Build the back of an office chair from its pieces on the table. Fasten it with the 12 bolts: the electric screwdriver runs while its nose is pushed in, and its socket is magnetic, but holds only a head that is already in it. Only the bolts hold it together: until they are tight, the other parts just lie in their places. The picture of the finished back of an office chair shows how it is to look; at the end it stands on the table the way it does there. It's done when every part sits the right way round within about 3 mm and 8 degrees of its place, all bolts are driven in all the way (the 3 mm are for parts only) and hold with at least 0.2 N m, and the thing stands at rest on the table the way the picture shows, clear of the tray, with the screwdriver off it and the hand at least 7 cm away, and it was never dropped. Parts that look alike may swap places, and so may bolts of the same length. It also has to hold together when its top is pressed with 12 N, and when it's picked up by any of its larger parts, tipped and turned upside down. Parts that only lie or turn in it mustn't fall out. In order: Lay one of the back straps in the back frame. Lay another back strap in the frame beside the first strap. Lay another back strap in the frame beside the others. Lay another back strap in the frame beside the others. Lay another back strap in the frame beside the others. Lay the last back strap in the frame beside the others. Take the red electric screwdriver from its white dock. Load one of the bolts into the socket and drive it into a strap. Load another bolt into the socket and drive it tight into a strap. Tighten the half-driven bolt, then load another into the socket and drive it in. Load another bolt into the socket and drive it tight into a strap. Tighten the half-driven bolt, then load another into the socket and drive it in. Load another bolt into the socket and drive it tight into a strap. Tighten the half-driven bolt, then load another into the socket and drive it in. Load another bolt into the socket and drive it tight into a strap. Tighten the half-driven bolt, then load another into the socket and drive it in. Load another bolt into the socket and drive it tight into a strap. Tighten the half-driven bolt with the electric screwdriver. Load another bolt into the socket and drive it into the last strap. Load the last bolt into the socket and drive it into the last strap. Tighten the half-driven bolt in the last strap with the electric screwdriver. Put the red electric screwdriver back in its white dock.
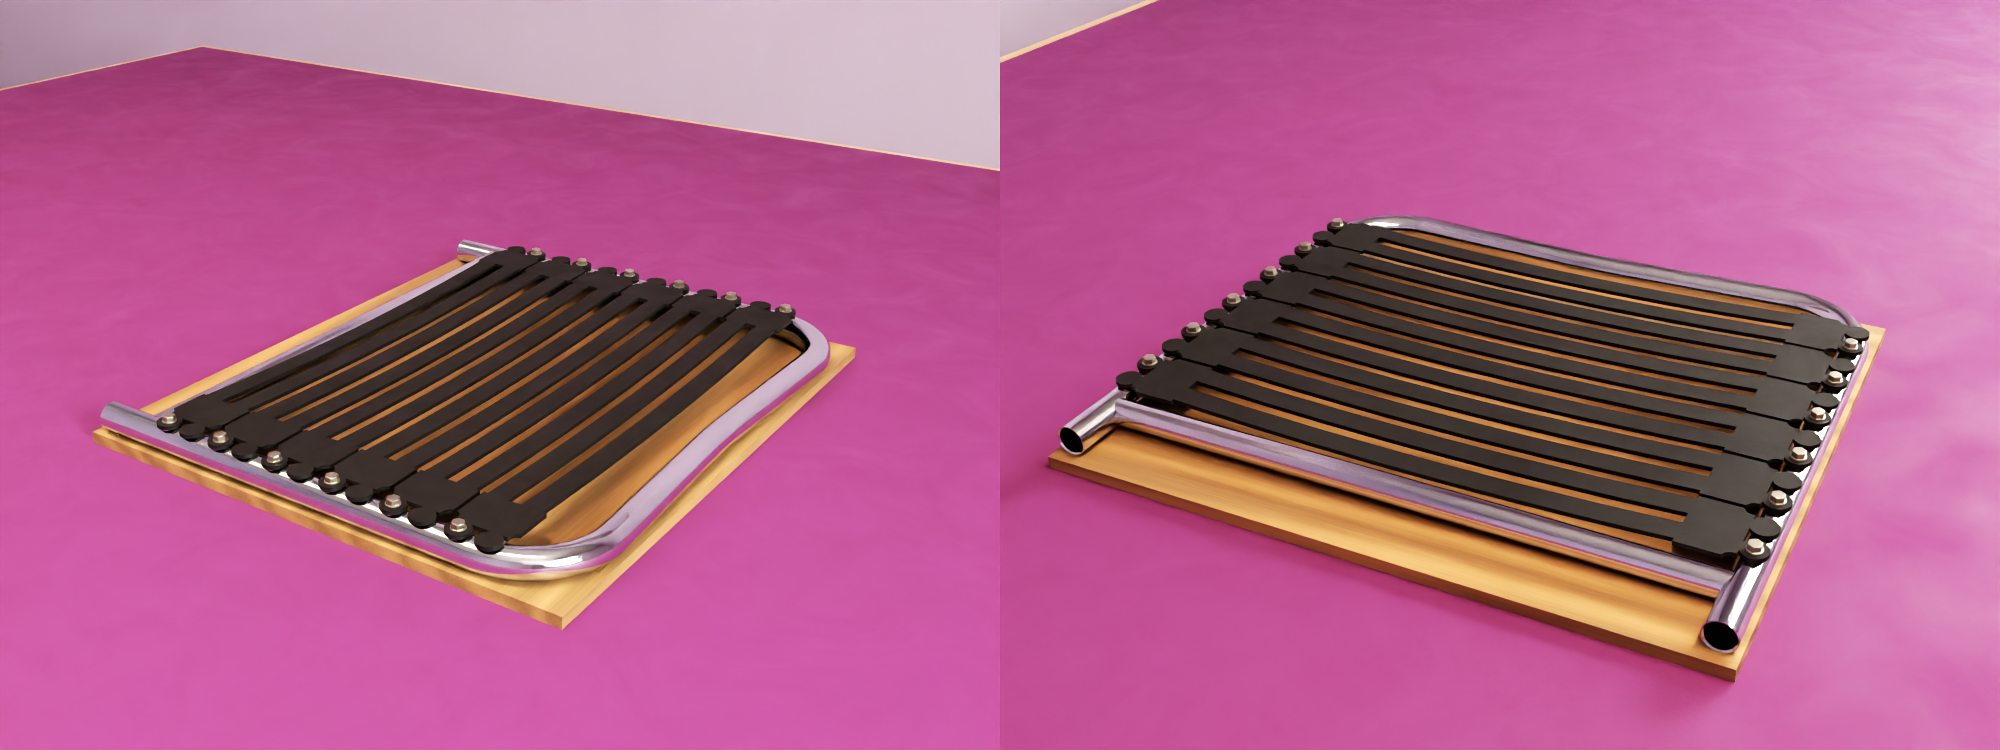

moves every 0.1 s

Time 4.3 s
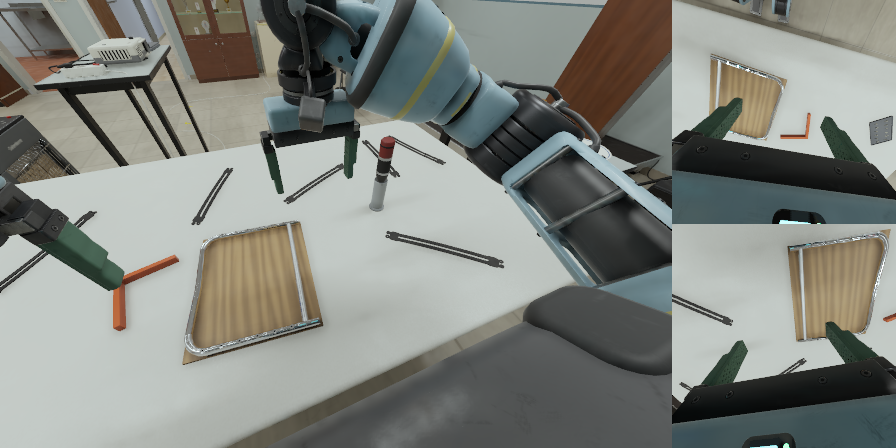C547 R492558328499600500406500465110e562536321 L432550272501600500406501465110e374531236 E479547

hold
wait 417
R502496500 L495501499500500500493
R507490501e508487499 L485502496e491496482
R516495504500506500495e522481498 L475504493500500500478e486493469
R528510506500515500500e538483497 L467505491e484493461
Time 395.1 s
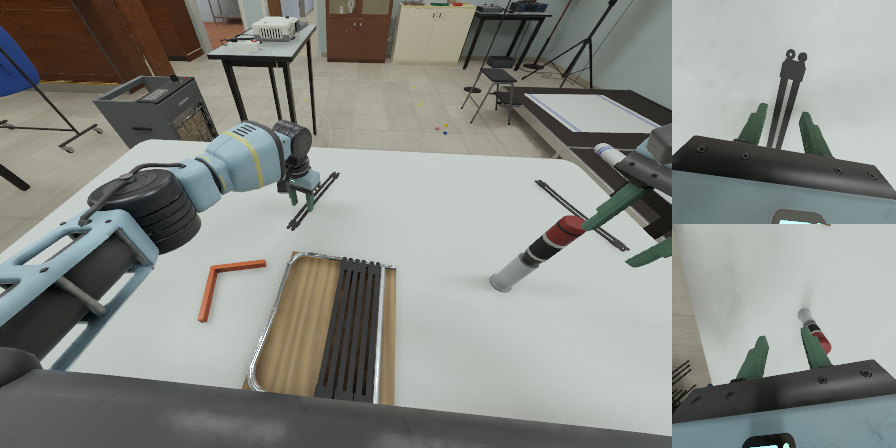C550 R588559291500600500474500597046e639523235 L476622370500600500412500547045e437558304 E505550

L500512500
L500506500
hold
hold
hold
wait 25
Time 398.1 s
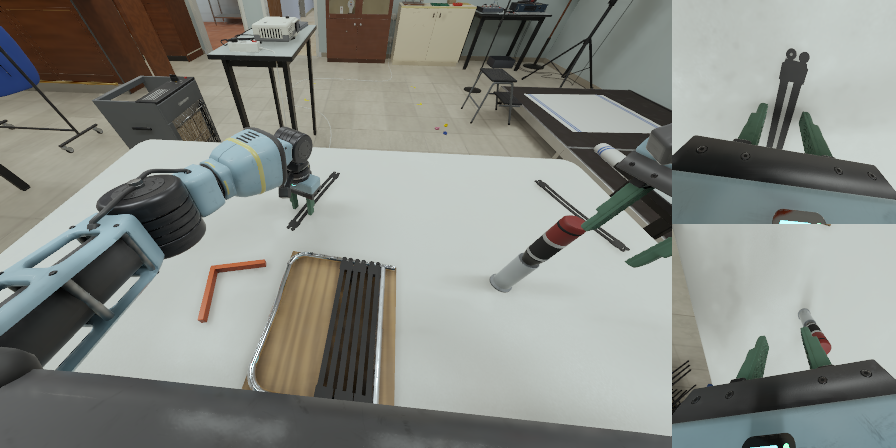C550 R588559291500600500474500597046e639523235 L476625370500600500412500547045e437559304 E505550

L500501500500500500493
L501503500
L501504501
L500505501
L500504500
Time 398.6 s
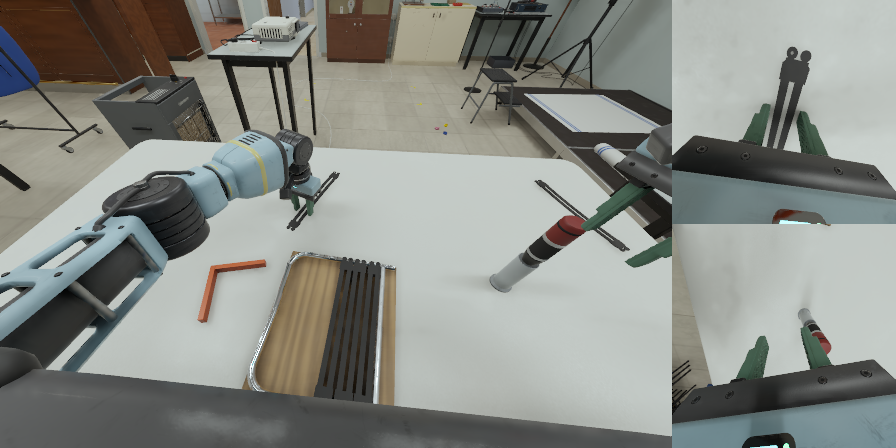C550 R588559291500600500474500597046e639523235 L476627370500600500412500547038e439560304 E505550

L500504500
L500504500
L500505500
L500500500
hold
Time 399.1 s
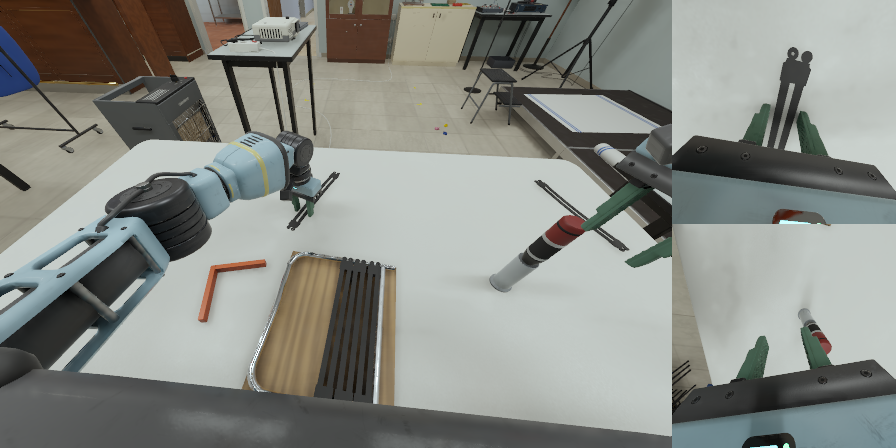C550 R588559291500600500474500597046e639523235 L476628370500600500412500547038e439561304 E505550

hold
hold
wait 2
L499500500500500500485
hold
L500500500
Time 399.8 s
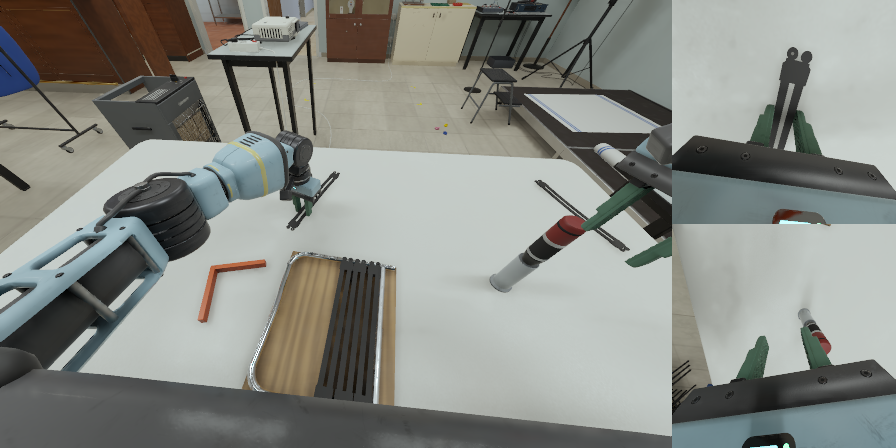C550 R588559291500600500474500597046e639523235 L476628370500600500412500547028e439561304 E505550

hold
hold
L500500500500500500493
L500500500500500500504
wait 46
R497500500500500501500 L500497500
R486502501498502506500 L500487500
R474503501496503513500 L500474500
R463503502495505522500 L500461500
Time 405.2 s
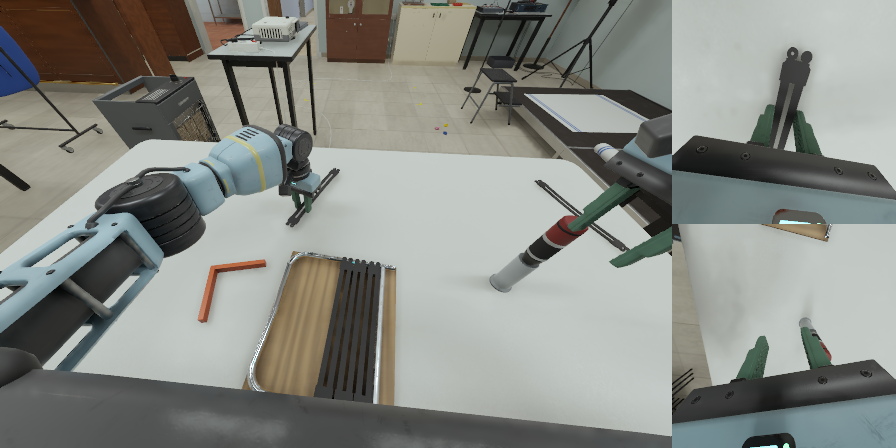C550 R582560291490599497477500597046e639523237 L476622370500600500412500547028e437558304 E505550

R457503503494506528500 L500452500
R457502503494507532500 L500448500
R459501502495508533500e506515491 L501448499
R461500502496508534500 L502448493e493472502
R462499502497508534500 L505451485
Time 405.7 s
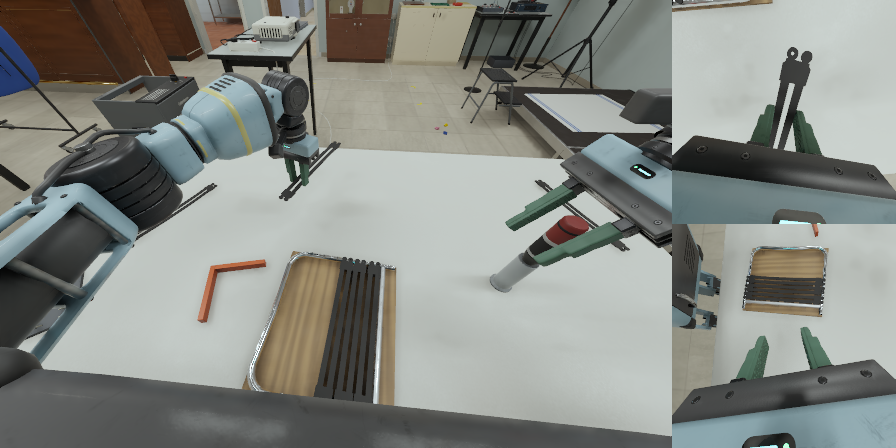C550 R560561292438578493489500599046e640530235 L476595369500600500412500547028e433545306 E505550

R463498503498507534500 L508458474
R464497503498507534500 L511467465
R463496504499508534500 L514470458
R462497504500508534500 L515474455e484491498
R460497505501507532500e497523511 L514476456e487484497
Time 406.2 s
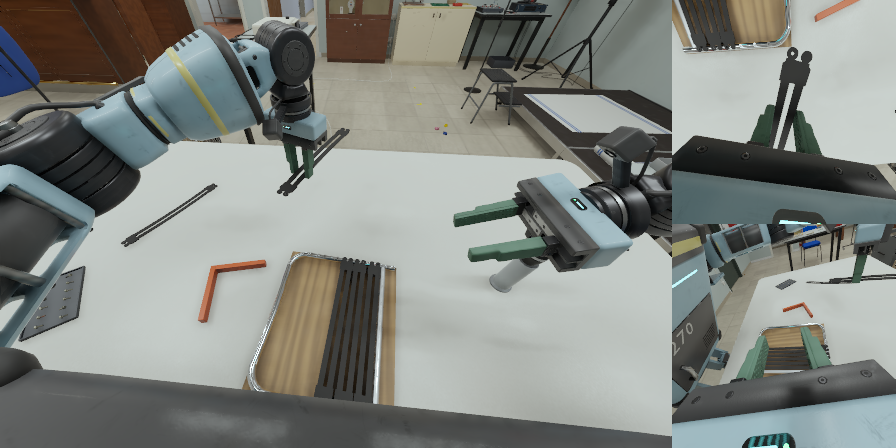C550 R540559294404527503503500600046e642541233 L483576350500600501412500547028e422538305 E505550

R459497506502507528500 L513478458e490479496
R458499505502505518500 L514476458499499500500e493472496
R460504503500502507500e487519530 L514480457497497500500e497476497
R467501502 L512481461490489503500e507474497
R477498502e490502519 L509482469483478506500e515469496
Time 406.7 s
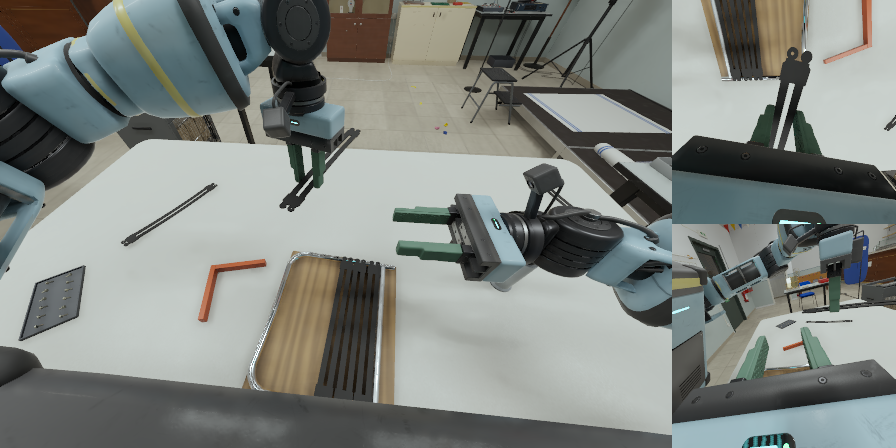C550 R519560297400500509509500600046e636551247 L489565329498600495408500540028e420527303 E505550

R489502501 L507489475478472506500e516480498
R497502500 L506491477477471504500e510489498
L507486479477472501500
L507490481477472499500e496504501
L509490483477472496500
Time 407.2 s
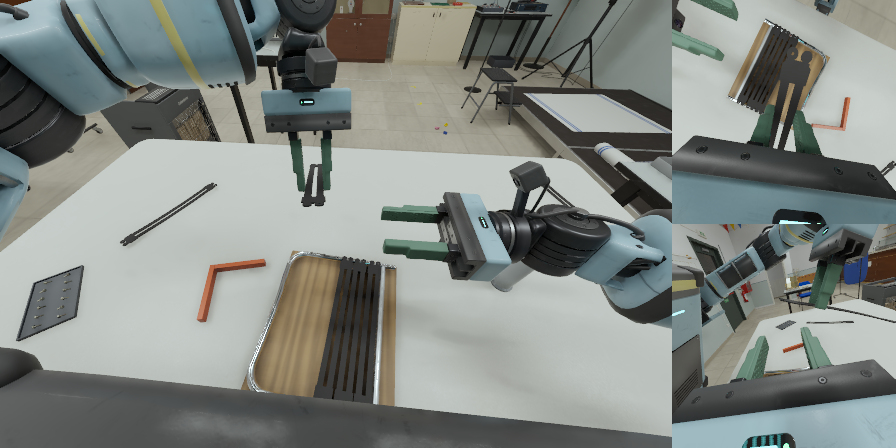C550 R516559297400500509509500600046e635551249 L493558316506589454401500488028e424520302 E505550

L510490484477471494500
L510491485478472492500
L510489486480472490500
L510489486481472487500e461533493
L511488488482471485500e459544490
